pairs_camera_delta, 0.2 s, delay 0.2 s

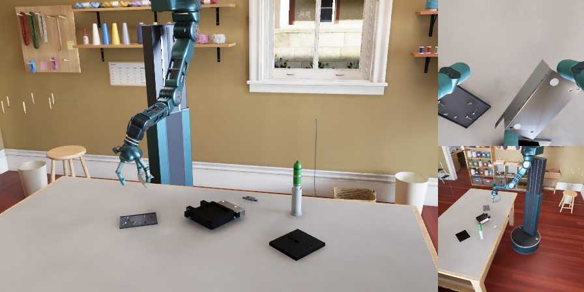R -356 137 1776, 14 92 36, 87 -29 40, 107, tips 0 -58 153, 56 32 153, -54 31 152. Base. Camera 1548, -3 -95 -30

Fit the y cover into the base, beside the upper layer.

position x=-1 y=+0 z=+0 grip=-2 thumb thumb_x=+0 thumb_y=+0 thumb_z=+0 index index_x=-1 index_y=-1 index_z=+0 middle middle_x=+1 middle_y=-1 middle_z=+0 | base forward=+18 left=+0 turn_left=+0.0
